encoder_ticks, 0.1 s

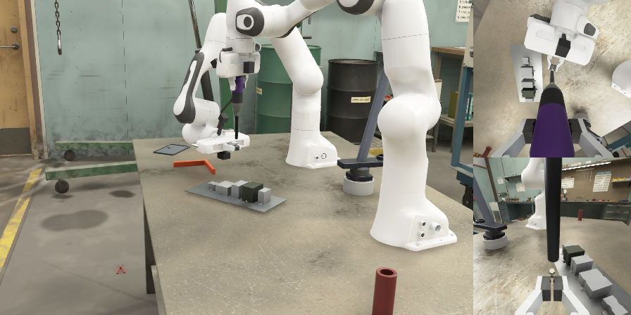R joints -19 32 18 137 60 88 16, 388 -166 885, -43 90 0, 90 43 0, 3. L joints 49 10 10 104 -2 65 11, 383 -156 1101, 1 -1 -100, -75 -66 0, 37. Camera 793 1524 1346, -23 -93 -27, -97 23 1
1831,2407,2253,3608,2731,3048,2226,3,2601,2165,2161,3234,2025,2793,2171,37

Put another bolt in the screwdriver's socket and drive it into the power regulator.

1831,2407,2253,3609,2731,3048,2226,6,2599,2166,2161,3245,2025,2782,2169,0
